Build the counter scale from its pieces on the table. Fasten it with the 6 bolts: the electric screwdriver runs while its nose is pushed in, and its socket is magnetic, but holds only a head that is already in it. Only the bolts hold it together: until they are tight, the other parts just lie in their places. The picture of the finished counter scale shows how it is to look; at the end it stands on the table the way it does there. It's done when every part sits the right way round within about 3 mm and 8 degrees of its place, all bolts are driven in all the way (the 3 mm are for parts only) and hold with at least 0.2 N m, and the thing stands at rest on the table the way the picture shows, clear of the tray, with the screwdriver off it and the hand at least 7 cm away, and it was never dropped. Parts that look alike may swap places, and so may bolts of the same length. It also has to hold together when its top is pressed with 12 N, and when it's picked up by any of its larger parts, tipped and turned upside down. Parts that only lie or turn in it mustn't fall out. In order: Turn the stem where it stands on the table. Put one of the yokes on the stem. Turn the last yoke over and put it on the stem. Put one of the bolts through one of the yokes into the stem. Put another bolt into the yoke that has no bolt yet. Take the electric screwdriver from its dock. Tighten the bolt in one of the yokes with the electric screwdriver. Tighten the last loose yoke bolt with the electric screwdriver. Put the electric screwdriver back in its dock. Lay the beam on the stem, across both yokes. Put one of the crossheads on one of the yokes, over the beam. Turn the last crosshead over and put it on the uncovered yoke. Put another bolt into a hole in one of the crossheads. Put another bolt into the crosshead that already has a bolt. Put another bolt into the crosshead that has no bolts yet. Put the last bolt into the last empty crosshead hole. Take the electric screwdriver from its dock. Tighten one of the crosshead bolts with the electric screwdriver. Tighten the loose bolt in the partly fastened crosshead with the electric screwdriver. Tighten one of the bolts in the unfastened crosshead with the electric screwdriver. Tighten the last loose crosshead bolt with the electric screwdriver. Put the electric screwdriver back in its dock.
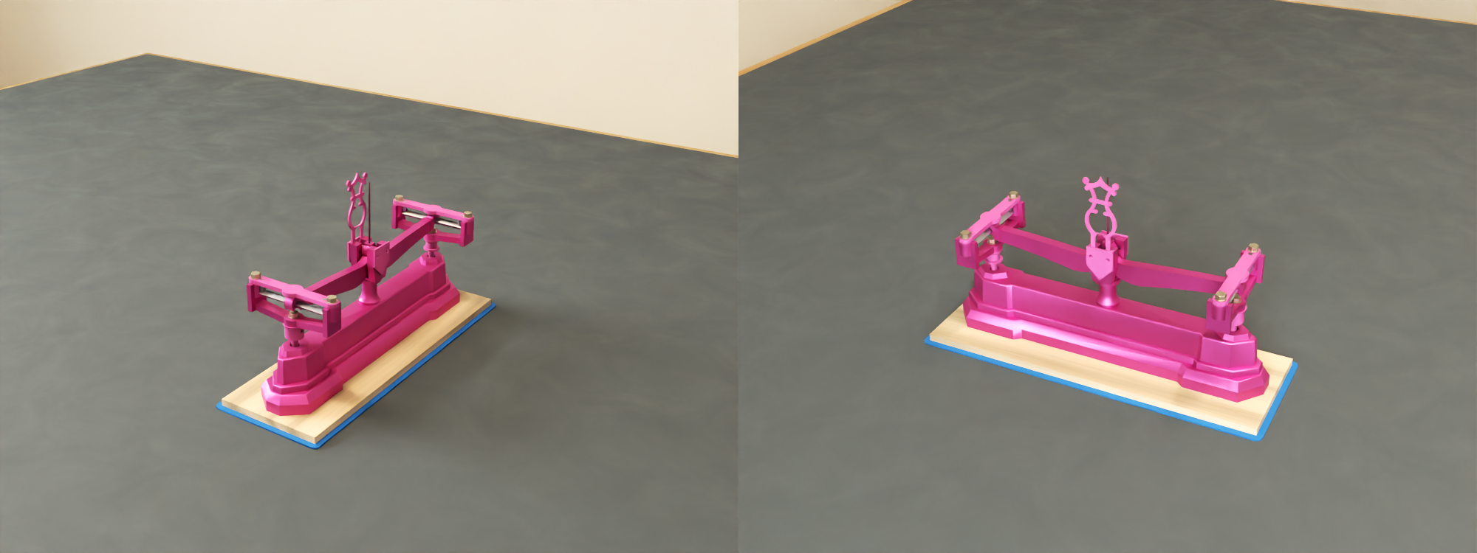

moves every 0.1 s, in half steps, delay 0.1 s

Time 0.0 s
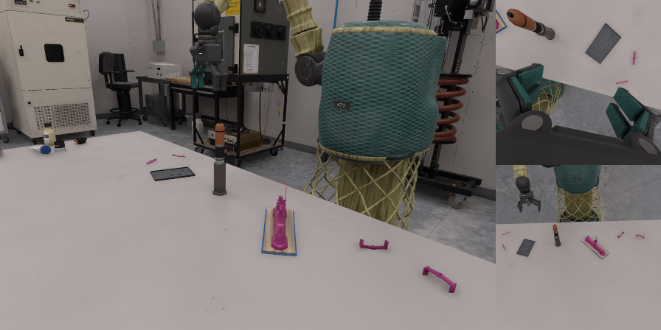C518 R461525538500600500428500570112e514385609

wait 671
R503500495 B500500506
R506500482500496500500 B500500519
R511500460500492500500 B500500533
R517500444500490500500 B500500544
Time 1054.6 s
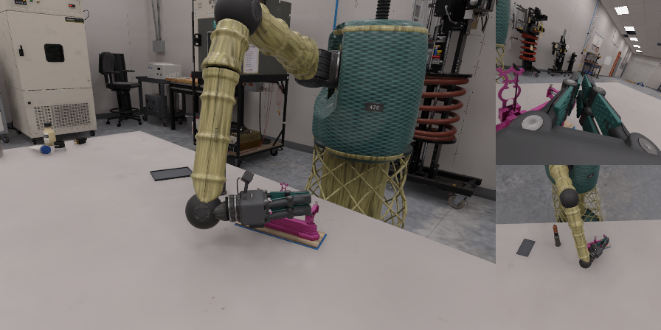C518 R532577424599490505505500400006e490472468

hold
hold
hold
hold
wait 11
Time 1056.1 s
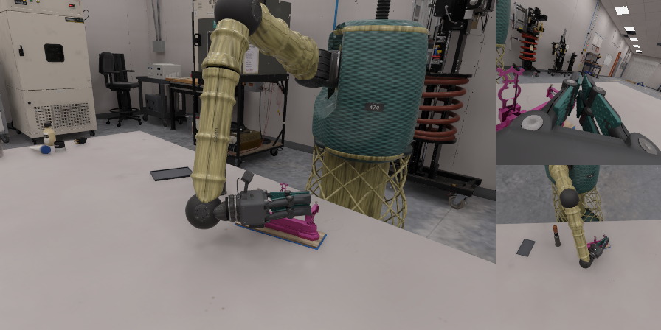C518 R532577424599490505505500400006e490472468

hold
hold
hold
hold
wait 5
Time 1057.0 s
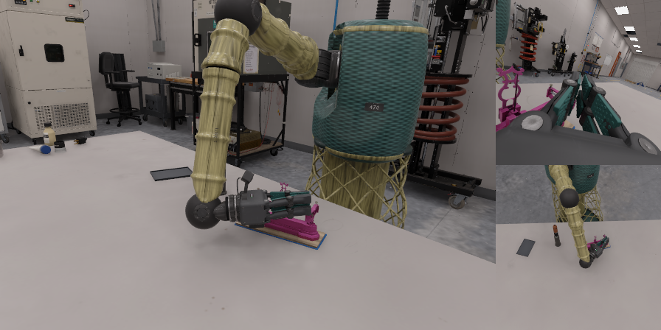C518 R532577424599490505505500400006e490472468

hold
hold
R502500500500500500515
R502500500500500500508
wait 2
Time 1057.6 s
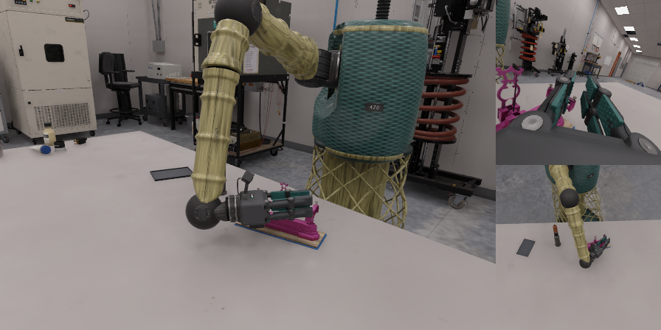C518 R532577424599490505505500400014e490472467

hold
hold
hold
R498498500
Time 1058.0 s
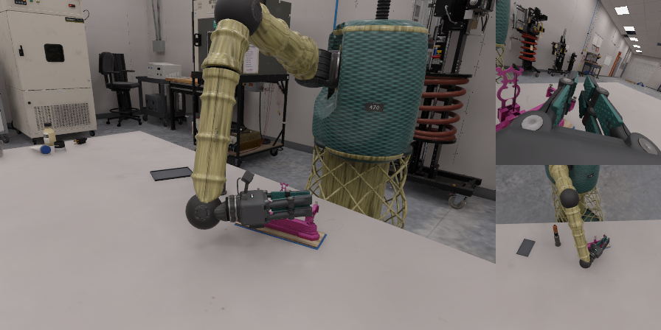C518 R532577424599490505505500400014e490472467

R496498501
R492496502
R490496501
R485492500e485500512
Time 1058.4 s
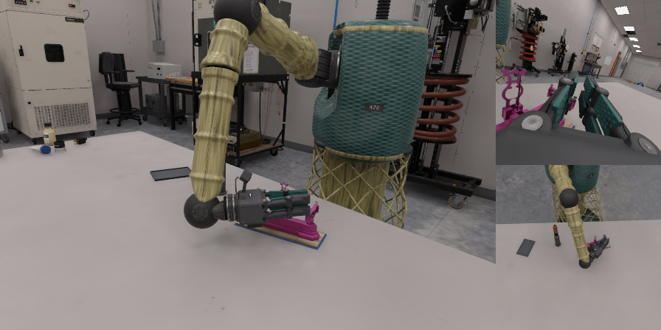C518 R530576424599490505505500400014e489472468

R483490498e474500519
R485490500e472500519
R489492499e473500517
hold
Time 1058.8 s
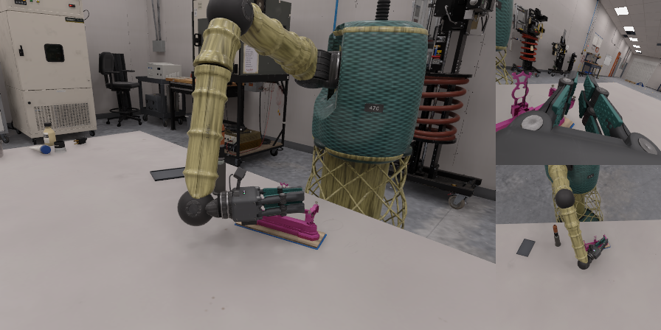C518 R527575424599490505505500400014e483472472

R500498500
hold
hold
hold
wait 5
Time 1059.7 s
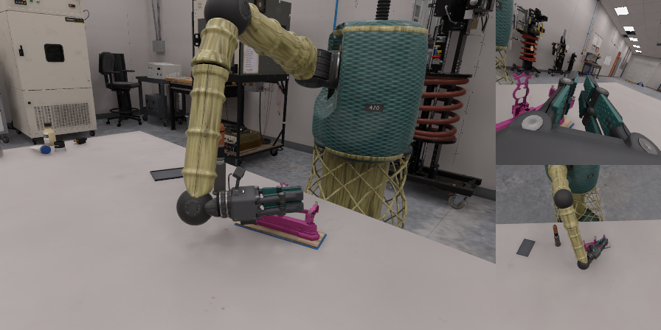C518 R527574424599490505505500400014e483472472

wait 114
R498496500
R490490502501502504500
R479480507505504511500
R465468515510506522500
R455456526514508531500
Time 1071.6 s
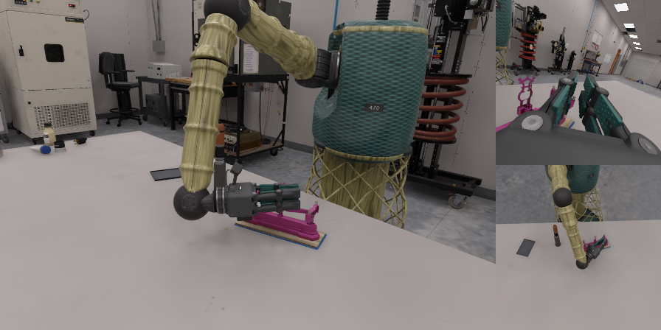C518 R523572425600496502503503400014e483463475

R448448538516510539500
R447446551519512543507
R451446560520514547500e556370550
R455450567521514548510
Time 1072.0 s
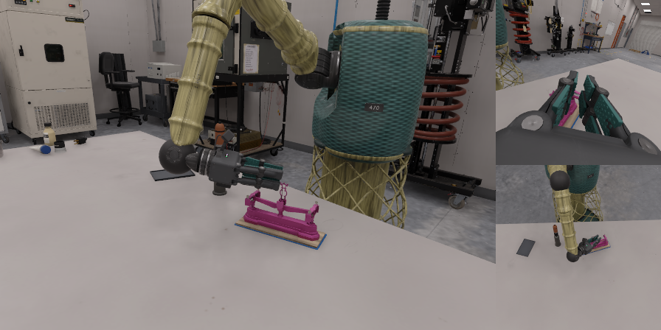C518 R511561434597526494490515402022e491436485

R457452573522514548500
R459456574522516548507
R464460577521516548500
R464462579521514548506
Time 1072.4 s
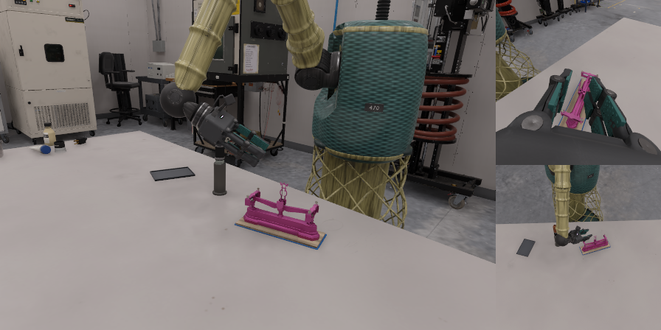C518 R502551450580559489471523407037e513413494

R462464580522514548500e624438518
R460468580522514546505
R459470581520514547500
R457470581518516547500
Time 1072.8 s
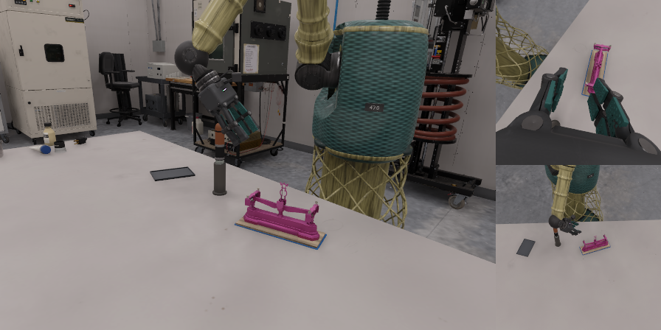C518 R492543468553584491451522415050e539402498

R459472583518516547500
R459478581518514545500e610502493
R456484577515514544500
R460488570512512538500e556494510
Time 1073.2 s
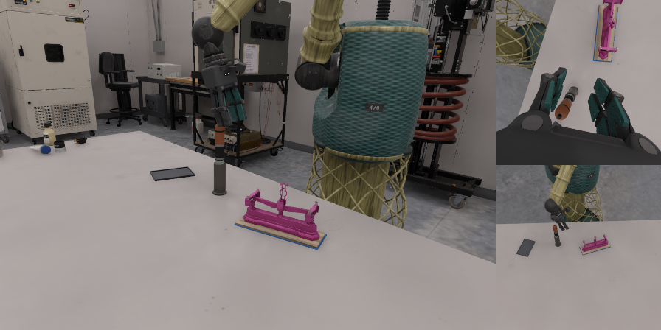C518 R483537486521598497435512425050e561401498

R466494554509508529500e524484521
R474498535505506519500
R485504516503504512500
R497506503503500505500
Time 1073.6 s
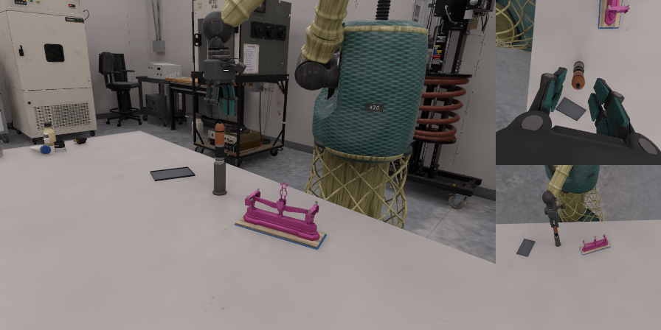C518 R476536496502600500429502430050e564398501

hold
hold
hold
hold
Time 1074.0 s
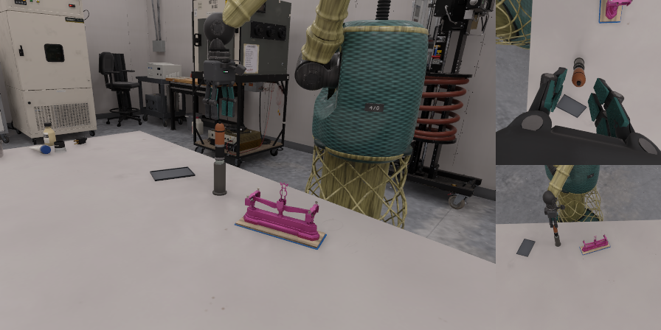C518 R476537496501600501429502429050e565399500

hold
hold
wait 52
R500500500
R500504500
